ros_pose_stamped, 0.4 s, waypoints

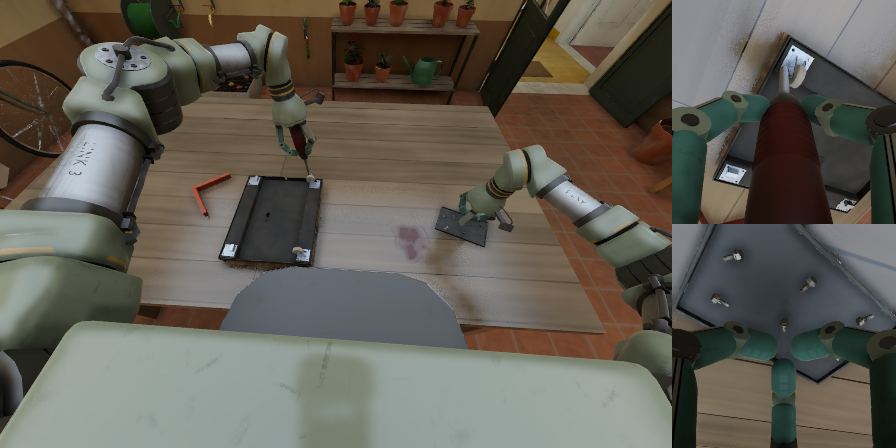R 510 -370 785, 10 3 -99, 23 97 6, 12, tips 0 -14 133, 12 7 133, -12 7 133. L 628 142 923, -9 -17 -98, -48 -85 19, 26, tips 0 22 145, 18 -10 145, -18 -10 145. Base. Camera 96 4 1367, 53 4 -85, 7 -100 0
right_pose: {position: {x: 0.5099, y: -0.3703, z: 0.7848}, orientation: {x: 0.119, y: 0.992, z: 0.022, w: 0.046}}
right_gripper: {position: 0.0118}
right_thumb: {thumb_x: 0.0000, thumb_y: -0.0138, thumb_z: 0.1326}
right_index: {index_x: 0.0119, index_y: 0.0073, index_z: 0.1326}
right_middle: {middle_x: -0.0121, middle_y: 0.0068, middle_z: 0.1327}
left_pose: {position: {x: 0.6282, y: 0.1425, z: 0.9231}, orientation: {x: 0.962, y: -0.254, z: -0.022, w: 0.096}}
left_gripper: {position: 0.0256}
left_thumb: {thumb_x: 0.0000, thumb_y: 0.0223, thumb_z: 0.1449}
left_index: {index_x: 0.0176, index_y: -0.0096, index_z: 0.1448}
left_middle: {middle_x: -0.0175, middle_y: -0.0096, middle_z: 0.1446}
base: {forward: 0.0000, left: 0.0000, turn_left: 0.000}

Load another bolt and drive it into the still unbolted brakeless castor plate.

right_pose: {position: {x: 0.5098, y: -0.3706, z: 0.7848}, orientation: {x: 0.119, y: 0.992, z: 0.022, w: 0.046}}
right_gripper: {position: 0.0119}
right_thumb: {thumb_x: 0.0000, thumb_y: -0.0139, thumb_z: 0.1326}
right_index: {index_x: 0.0112, index_y: 0.0067, index_z: 0.1326}
right_middle: {middle_x: -0.0122, middle_y: 0.0068, middle_z: 0.1326}
left_pose: {position: {x: 0.6272, y: 0.1424, z: 0.9211}, orientation: {x: 0.962, y: -0.254, z: -0.022, w: 0.095}}
left_gripper: {position: 0.0105}
left_thumb: {thumb_x: 0.0010, thumb_y: -0.0008, thumb_z: 0.1328}
left_index: {index_x: -0.0074, index_y: 0.0102, index_z: 0.1258}
left_middle: {middle_x: 0.0065, middle_y: 0.0041, middle_z: 0.1295}
